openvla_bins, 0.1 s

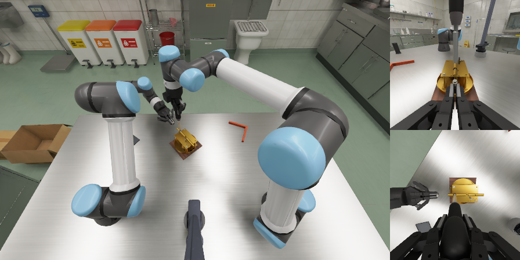R -91 -108 772, 1 59 81, 64 62 -45, 35. L -152 -56 972, 63 73 -28, -77 51 -38, 3. Camera 856, 0 -60 -80

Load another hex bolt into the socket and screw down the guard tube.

128 127 126 128 128 128 75 128 128 128 128 128 128 1
